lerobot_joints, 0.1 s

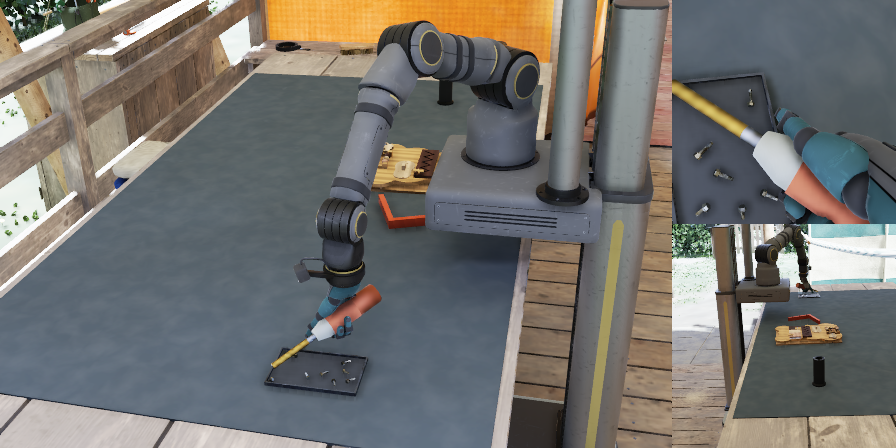R joints -53 61 18 78 -22 45 135, 254 465 36, -33 50 -80, 42 -68 -60, 0, tips 58 79 65, 17 26 69, 4 21 57. Torso joints 589. Base. Camera -47 1532 831, 25 -85 -46, -97 -26 -4
{"j1.pos": -53.1, "j2.pos": 61.0, "j3.pos": 17.7, "j4.pos": 77.7, "j5.pos": -21.7, "j6.pos": 45.0, "j7.pos": 135.5, "grip.pos": 0, "thumb_x.pos": 57.7, "thumb_y.pos": 79.0, "thumb_z.pos": 65.4, "index_x.pos": 17.2, "index_y.pos": 26.3, "index_z.pos": 68.9, "middle_x.pos": 3.9, "middle_y.pos": 21.1, "middle_z.pos": 56.6, "t1.pos": 589.1, "forward.pos": 0.0, "left.pos": 0.0, "turn_left.pos": 0.0}

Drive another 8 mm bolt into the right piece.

{"j1.pos": -53.9, "j2.pos": 62.1, "j3.pos": 17.2, "j4.pos": 76.6, "j5.pos": -21.9, "j6.pos": 45.2, "j7.pos": 136.0, "grip.pos": 0, "thumb_x.pos": 54.3, "thumb_y.pos": 79.8, "thumb_z.pos": 67.5, "index_x.pos": 17.4, "index_y.pos": 25.6, "index_z.pos": 61.7, "middle_x.pos": 4.6, "middle_y.pos": 24.7, "middle_z.pos": 50.7, "t1.pos": 589.2, "forward.pos": 0.1, "left.pos": -0.1, "turn_left.pos": 0.0}
